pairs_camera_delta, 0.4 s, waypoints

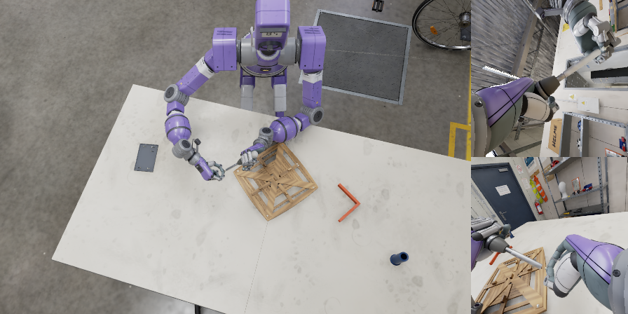R -51 69 1690, 83 10 55, 16 90 -40, 0, tips 18 41 106, 19 53 108, 6 44 65, -10 42 57. L 62 63 1569, 6 90 -43, 75 24 61, 0, tips 35 -64 102, 20 -38 67, 5 -37 66, -9 -35 60. Base. Camera 1689, -3 -40 -92

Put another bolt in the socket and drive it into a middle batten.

R: position x=-1 y=+1 z=+2 thumb thumb_x=+1 thumb_y=+3 thumb_z=-2 index index_x=+1 index_y=-4 index_z=-2 middle middle_x=+0 middle_y=+0 middle_z=+0 ring ring_x=+0 ring_y=+0 ring_z=+0 | L: position x=+0 y=+0 z=+0 rotation rx=+0.3 ry=-0.1 rz=+0.0 thumb thumb_x=-1 thumb_y=+0 thumb_z=+0 index index_x=+1 index_y=-9 index_z=-9 middle middle_x=+0 middle_y=-8 middle_z=-5 ring ring_x=+0 ring_y=-8 ring_z=-6 | base forward=+0 left=+0 turn_left=+0.0
